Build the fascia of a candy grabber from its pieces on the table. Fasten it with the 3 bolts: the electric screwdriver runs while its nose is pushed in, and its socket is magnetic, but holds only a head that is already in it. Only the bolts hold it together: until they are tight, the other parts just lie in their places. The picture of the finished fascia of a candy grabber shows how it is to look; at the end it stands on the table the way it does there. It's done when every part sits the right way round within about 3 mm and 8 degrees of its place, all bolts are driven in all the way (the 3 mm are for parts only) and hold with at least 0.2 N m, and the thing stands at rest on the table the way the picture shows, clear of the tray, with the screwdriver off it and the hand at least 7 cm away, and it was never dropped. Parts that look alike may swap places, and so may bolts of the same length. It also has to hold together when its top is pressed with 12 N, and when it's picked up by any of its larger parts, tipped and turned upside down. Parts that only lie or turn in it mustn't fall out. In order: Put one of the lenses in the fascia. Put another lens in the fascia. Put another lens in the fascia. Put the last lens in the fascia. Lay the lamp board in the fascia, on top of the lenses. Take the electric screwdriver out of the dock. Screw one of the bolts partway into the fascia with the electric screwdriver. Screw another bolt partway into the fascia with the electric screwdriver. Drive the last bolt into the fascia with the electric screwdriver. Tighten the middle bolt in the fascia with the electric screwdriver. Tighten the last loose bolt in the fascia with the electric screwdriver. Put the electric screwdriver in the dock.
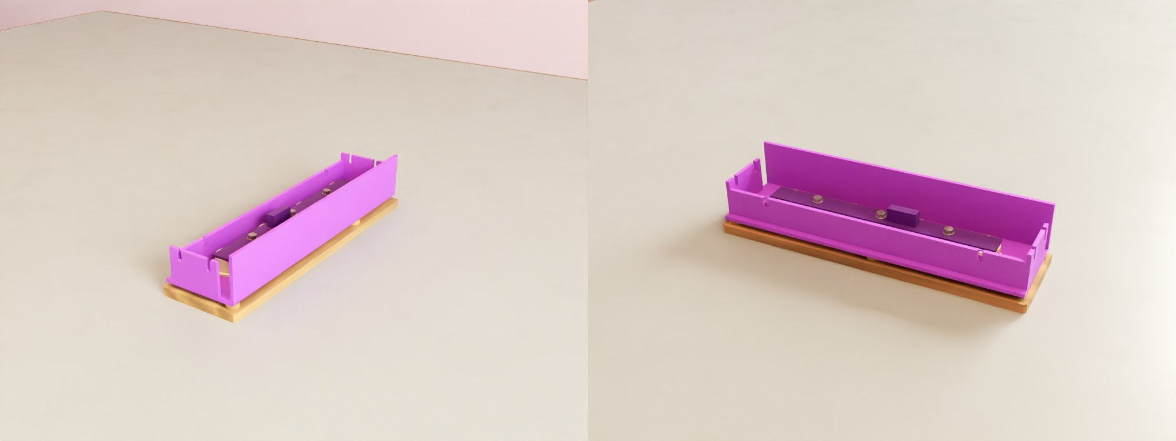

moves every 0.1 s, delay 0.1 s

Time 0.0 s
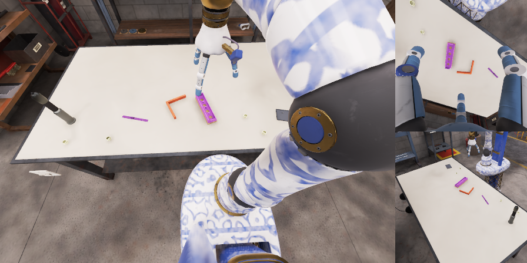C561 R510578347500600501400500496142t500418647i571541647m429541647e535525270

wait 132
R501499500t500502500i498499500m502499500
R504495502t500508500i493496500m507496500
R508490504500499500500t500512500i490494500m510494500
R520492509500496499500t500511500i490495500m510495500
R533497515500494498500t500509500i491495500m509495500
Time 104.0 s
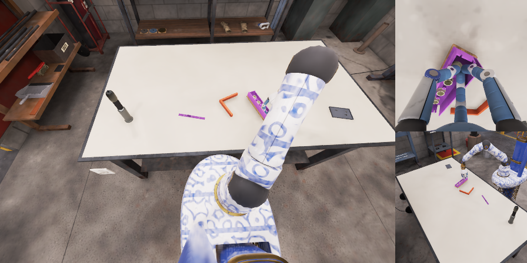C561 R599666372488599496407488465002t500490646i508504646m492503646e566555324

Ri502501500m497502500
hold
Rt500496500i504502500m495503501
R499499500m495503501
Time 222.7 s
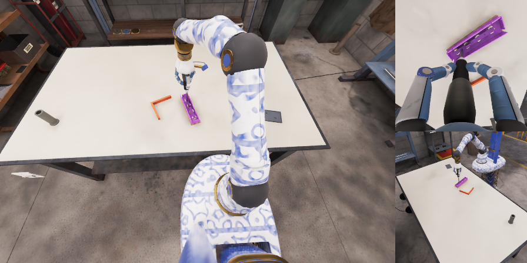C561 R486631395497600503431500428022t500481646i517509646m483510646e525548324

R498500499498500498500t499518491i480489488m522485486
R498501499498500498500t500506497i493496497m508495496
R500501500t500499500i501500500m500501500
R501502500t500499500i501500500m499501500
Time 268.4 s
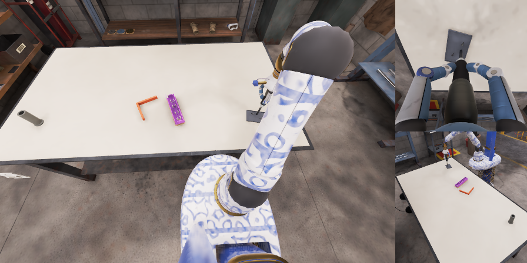C561 R586639374502600500543499590023t500481646i516510646m482509646e552539310

Rt498523487
Rt498523487
Rt498523487
R501499500500500501500t498523487
R501500500500500502500t499519490i481488488m523485485
R501501500t499507497i492495496m509494496
Rt500499500i500501500m499500500
R500501500t500499500i501501500m499500500
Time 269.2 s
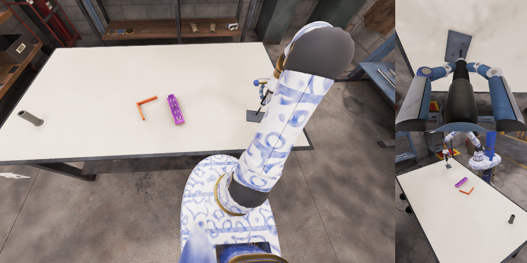C561 R587639375501600500543500590024t500480646i517510646m482510647e553539310

Rt500498500i501501500m499501500
Rt500498500i502501500m499501500
Rm499501500
hold
Ri501501500m499501500
Ri501500500
Rt500499500i501500500
Ri501500500
Ri501500500
Rt500505500i496497500m506497500
Rt500505500
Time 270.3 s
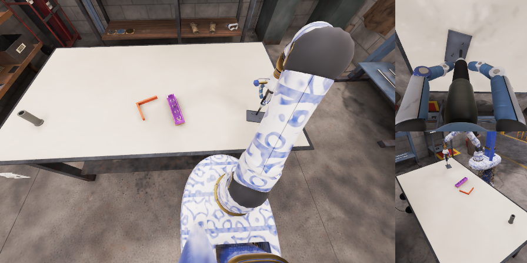C561 R587639375501600500543499590032t500476647i521512647m479512647e553539310

Rt500505500
Rt500501500i499499500m503498499
Rt500509496i489494494m513493493
Rt500518491i478488486m523487485
Rt500524486i471483479m530482478
Rt500523487i472484481m529483479
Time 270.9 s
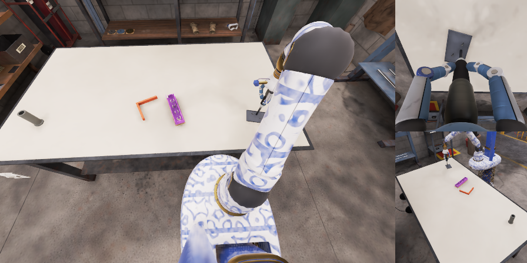C561 R587639375501600500543500590024t500480646i517510646m483510647e553539311

hold
Rt500522488
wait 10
Ri473484482m529482480
hold
R500497500
R500493500
R499489500
R496486500m528482480
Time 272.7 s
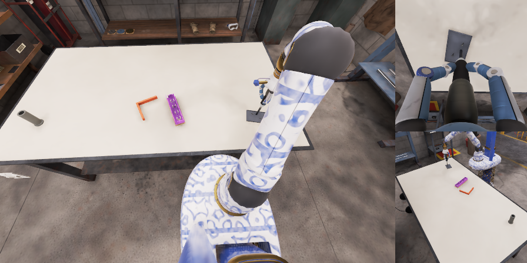C561 R587639374501600500543500590023t500481646i517509646m483510647e552539310

R492486500500500499500
R490488501500501499500
R492492501
R496496501
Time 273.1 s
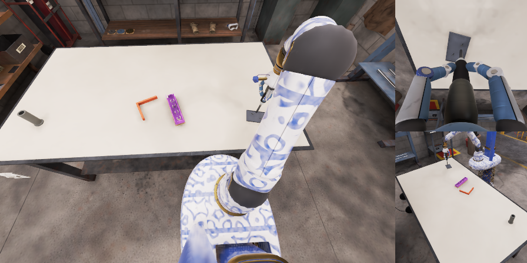C561 R584634375502600500544499590023t500481646i517509646m483510647e550537308

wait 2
Rm528481480
hold
Ri472485482
hold
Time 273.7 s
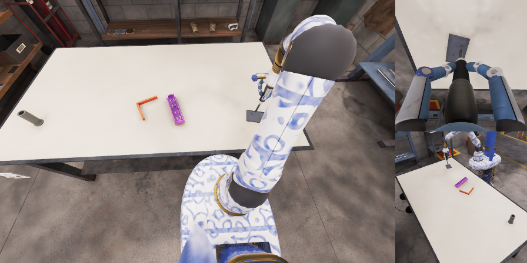C561 R583633375501600500544499590023t500481646i517509646m483510647e550537308

hold
hold
hold
Ri474484482
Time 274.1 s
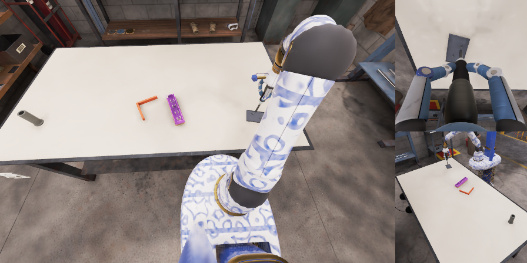C561 R583633375501600500544499590023t500480646i516510646m482509647e550537308

hold
Ri475483482m530484480
hold
hold
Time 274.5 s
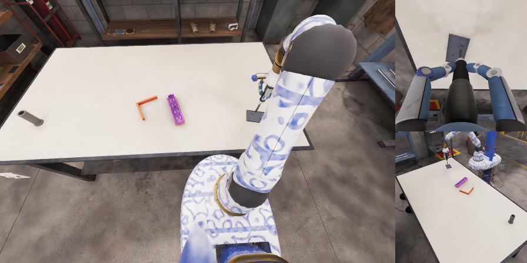C561 R583633375501600500544499590023t500480646i516511646m482509647e550537308

hold
hold
hold
Rm528481480
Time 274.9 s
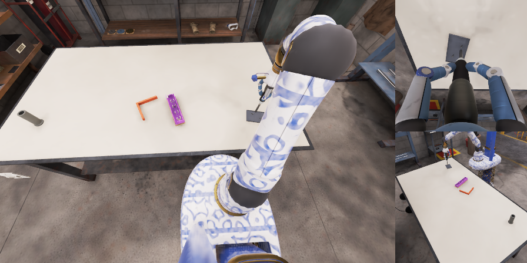C561 R583633375501600500544499590022t500480646i517509646m483510647e550537308

Ri473485482
hold
hold
hold
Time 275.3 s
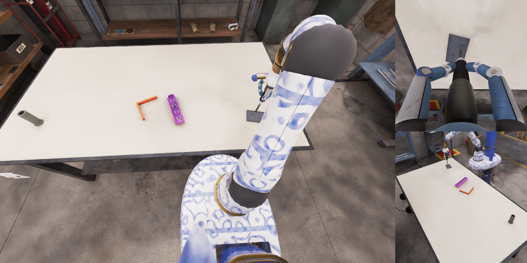C561 R583633375501600500544499590022t500480646i516509646m483510647e550537308

hold
hold
hold
hold
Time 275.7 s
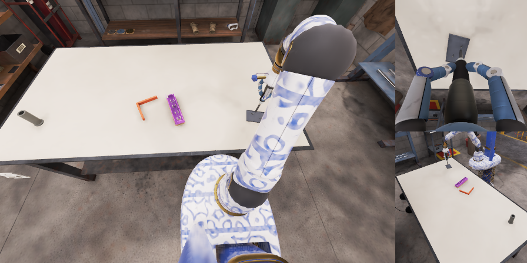C561 R583633375501600500544499590022t500480646i516509646m483510647e550537308

hold
hold
hold
hold
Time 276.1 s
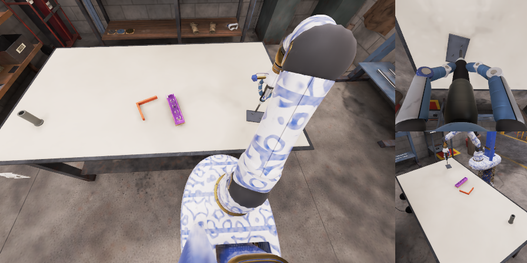C561 R583633375501600500544499590022t500480646i516510646m483509647e550537308

hold
hold
hold
hold
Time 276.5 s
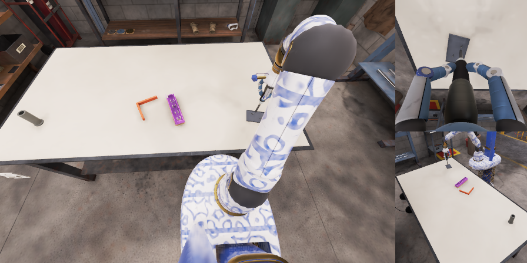C561 R583633375501600500544499590022t500480646i516510646m483509647e550537308

hold
hold
R499500500i474483482
R496505500
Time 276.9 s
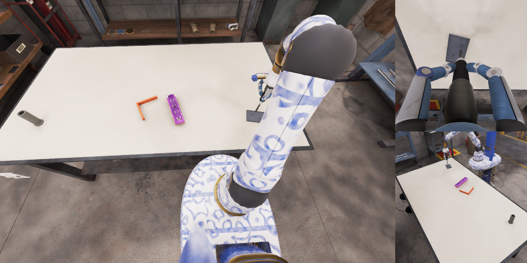C561 R583633375501600500544499590022t500480646i516510646m483509647e550537308

R494510500
R496509500
R498506500
R499504500
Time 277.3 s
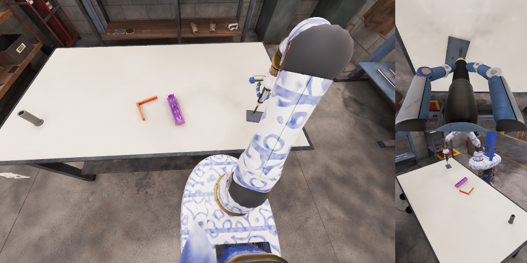C561 R581636375501600500544499590023t500480646i516510646m483509647e550538309

R500503500
hold
R500500500
hold
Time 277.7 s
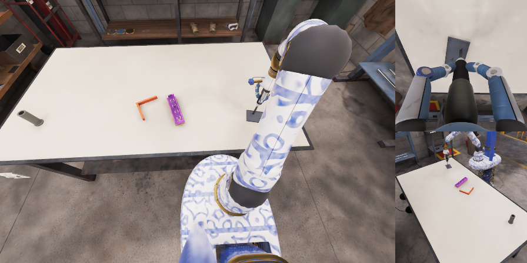C561 R581638375501600500544499590022t500480646i517509646m483510647e550538309

R500499500
hold
hold
Ri473485482
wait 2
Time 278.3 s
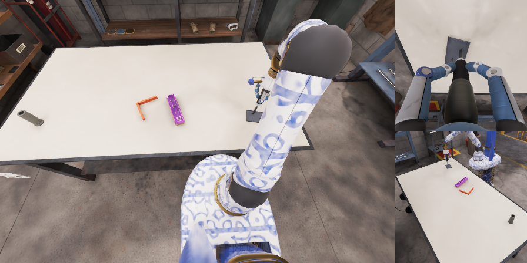C561 R581638375501600500544499590022t500480646i517509646m483510647e550538309

hold
hold
hold
hold
hold
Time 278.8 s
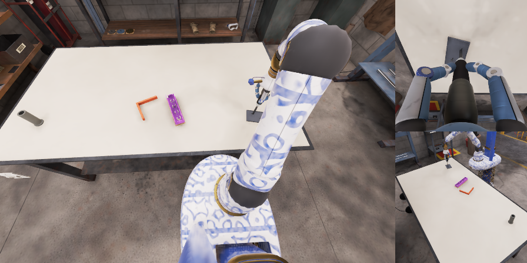C561 R581638375501600500544499590022t500480646i516509646m483510647e550538309

hold
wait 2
Rm528481480
hold
hold
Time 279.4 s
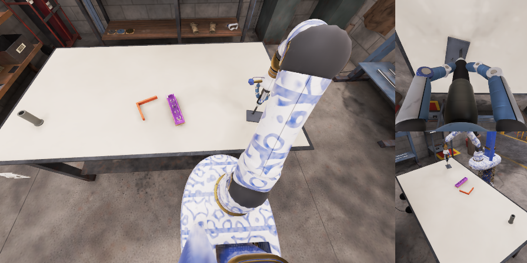C561 R581638375501600500544499590022t500480646i516509646m483510647e550538309

hold
hold
hold
Ri474483482
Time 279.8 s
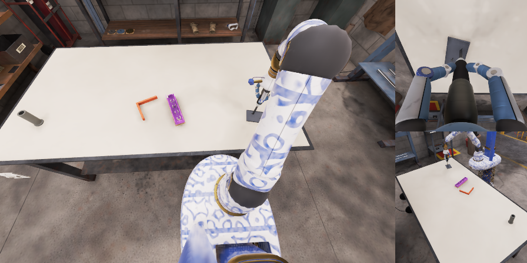C561 R581638375501600500544499590023t500480646i516510646m482509647e550538309

hold
Ri475482482
hold
R498499502
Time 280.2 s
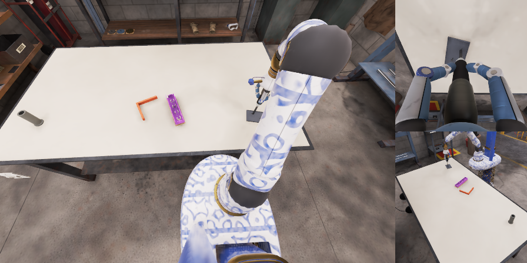C561 R581638375501600500544499590023t500480646i516510646m482508647e550538309

R496499505m529483480
R493499507
R492499509
R492499509
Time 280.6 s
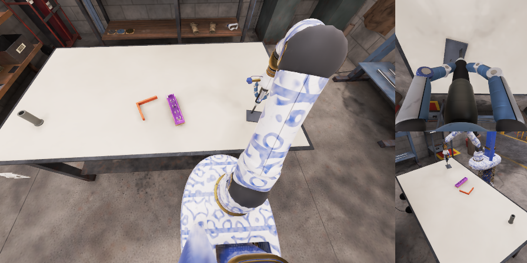C561 R579638377501600500544499590023t500480646i516510646m482509647e549539310

R493500507500499500500
R494500505
R495500505
R497500504
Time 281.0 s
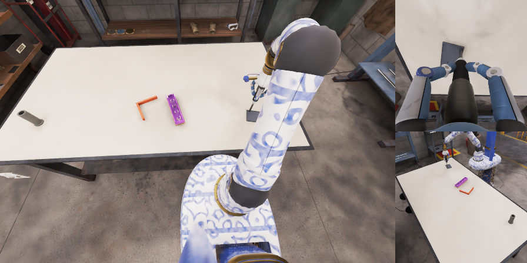C561 R576638380502600500543499590022t500480646i517509646m483510647e549540312

R498500502
hold
hold
R504498498502501503500
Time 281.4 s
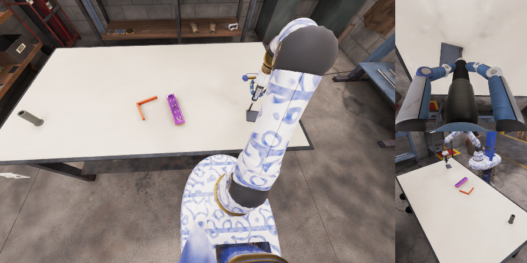C561 R576638381502600500543499590022t500480646i517509646m483510647e548540313

R510496495504501508500t499523488
R517496492506501513500t499523488
R522498490507501517500t499523488
R525502489508501518500t499523488
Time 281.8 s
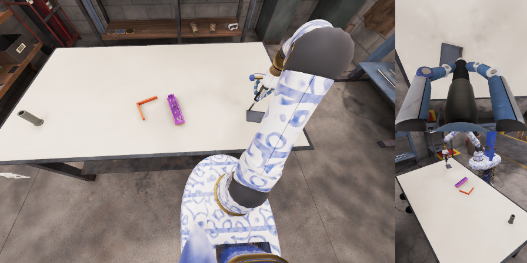C561 R580637379489599506545500589022t500480646i517509646m483510647e553540311

R525505489508501518500i473485482m527481480
R525506489508501517500
R525508489507501517500
R524510489507501517500i474484482
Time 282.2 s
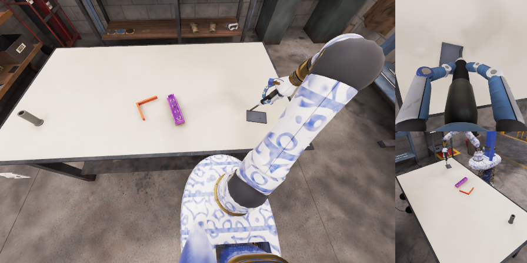C561 R591640374462591518546502589022t500480646i516509646m483509647e570544308

R523511488508501517500
R522512488508501517500
R521513489507501518500
R519515491508501518500
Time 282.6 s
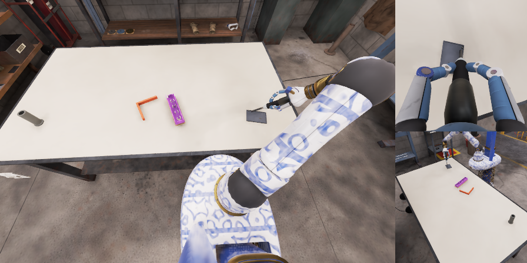C561 R600645370441576527546504589022t500480646i516509646m483509647e586554306

R518517491508502517500
R515519492508502517500
R513520493507501517500m528482479
R510519494506501515500
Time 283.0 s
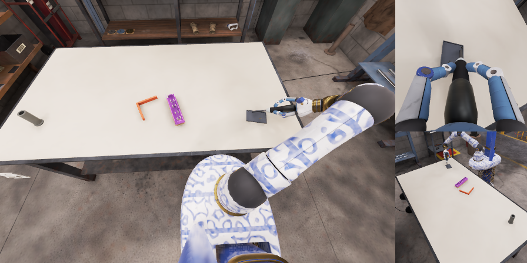C561 R605652367426558535547506588022t500480646i516509646m483509647e597566305

R508516495505501513500
R504510497504501508500t499523487
R502504499t499523487
Rt499523487
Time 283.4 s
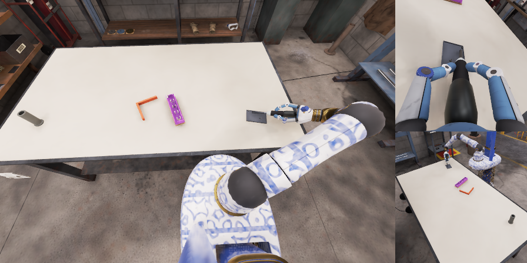C561 R608657365419543540547507588022t500480646i516509646m483509647e606580303

hold
hold
hold
hold
hold
Rm528481479
Rt499523487
Rt499523487
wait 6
Rt499523487
Rt499523487
Rt499523487
Rt499523487
Rt499523487
Rt499523487
Rt499523487
Rt499523487
Rt499523487
Rt499523488
Rt499523488
Rt499523488
Rt499523487
R498499502t499523487
R495499505t499523488
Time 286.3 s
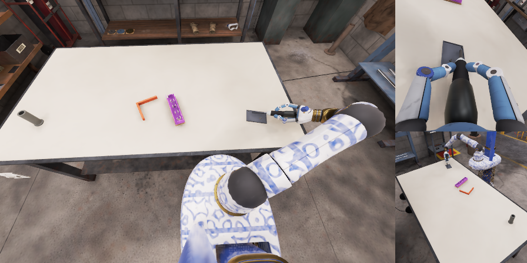C561 R608657365419543540547507588022t500480646i516509646m483509647e606580303

R494500505t499523488i475484483
R495501504t499523488
R496500503t499523488
R496500502t499523487
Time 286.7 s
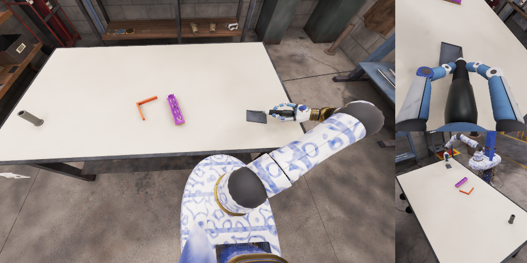C561 R606657367419543540547507588022t500480646i516509646m483509647e606580304

R497500502t499523487
R497500502t499523487
R498500501t499523487i474485483
R498500501t499523487
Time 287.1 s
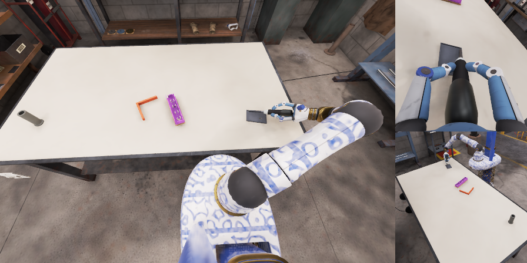C561 R604658368419543539546507588022t500480646i517508646m483509647e605580304

Rt499523487
Rt499523487
Rt499523487i475486483
Rt499523488
Rt499523488
Rt499523488
R500500501499501500500t499523487m528481479
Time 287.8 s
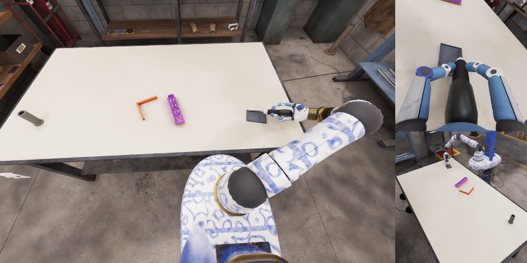C561 R604658368419543539546507588022t500480646i516508646m483509647e605580304

R499500500493504503500t499523487
R499500500487507505500t499523487
R499500501484508506500t499523488
R499500501484508507500t499523488
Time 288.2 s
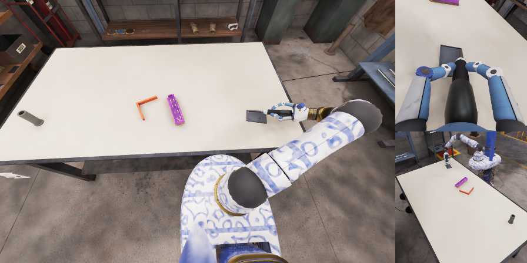C561 R604658368419543539551521584022t500480646i517508646m483509647e605579306

R499500501484508507500t499523488
R499500501484509507500t499523488m528480479
R499500501483509507500t499523488
R499500501483509507500t499523488
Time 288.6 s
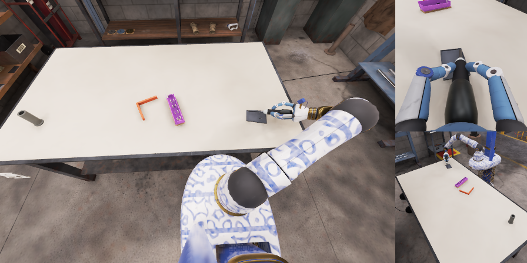C561 R604658368418543539557544569022t500480646i516509646m483509647e604580307

R499500501484508507500t499523488
R499500500484508507500t499523488
R499500501483509507500t499523488
R499500501484509507500t499523488
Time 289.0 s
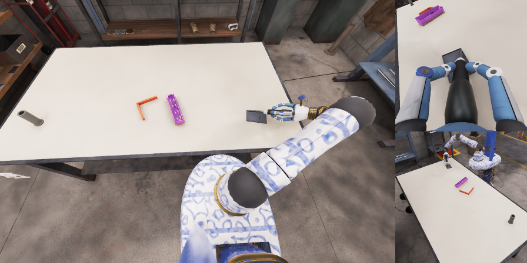C561 R604658368418543538558563552022t500480646i516509646m483509647e603580308

R499500501484508507500t499523488m528481480
R499500501484508508500t499523488i475486484
R499500501483509507500t499523488
R499500501484509507500t499523488
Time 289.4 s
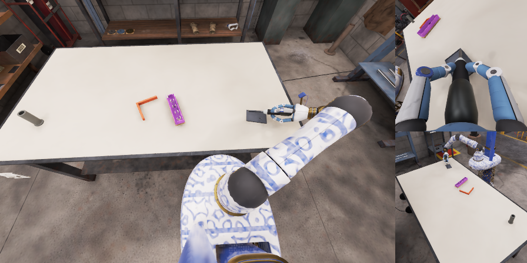C561 R604658368418543537554579529022t500480646i516509646m483509647e602580310

R499500501490506504500t499523488
Rt499523488
Rt499523488
Rt499523488
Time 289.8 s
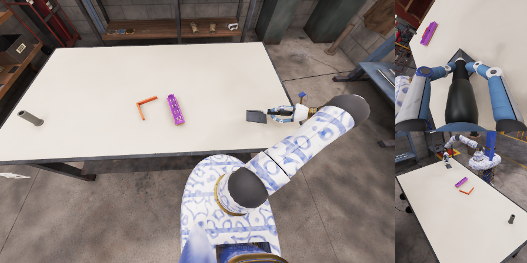C561 R604658368418543538551585512022t500480646i516509646m483509647e601580311

Rt499523488
Rt499523488
R499500500t499523488
R501499499t499523488i476486484
R503497497t499523488
R506496494t499524487m528481479
R509495492t499523487
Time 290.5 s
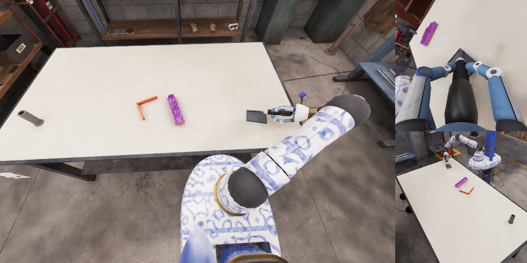C561 R605658368418543538551585512022t500480646i516509646m483509647e602580310

R510495492t499523487
R509496494t499523487
Rt499523487
R501499499t499523487
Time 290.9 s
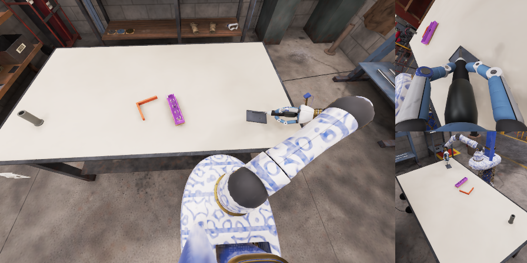C561 R609656365418544538551585512022t500480646i516509646m483509647e603580309

Rt499523487
Rt499523487
Rt499523487
Rt499523487i476485484
Rt499523487
Rt499523487
Rt499523487
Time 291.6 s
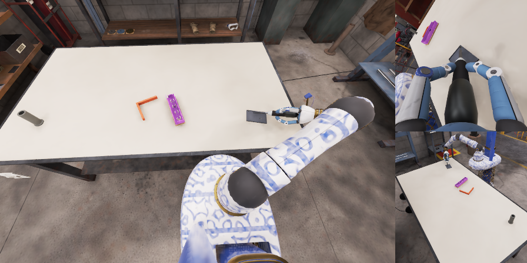C561 R609656365418543538551585512022t500480646i516509646m483509647e603580309

Rt499523487
Rt499523487
Rt499523487
Rt499523487
Rt499523487
Rt499523487
Rt499523487
Rt499523487
Rt499523487
Rt499523488
Rt499523488
Rt499523487
Rt499523487
Rt499523487
Rt499523487
Rt499523487
Rt499523488
Rt499523488
Rt499523488
Rt499523488
Rt499523488
Rt499523488
Rt499523488i477486485
Rt499523488
Rt499523488
Rt499523488
Rt499523488
Rt499523488
Rt499523488
R498500502t499523488
R494503507t499523488
R491504509t499523488
R492503507t499523488
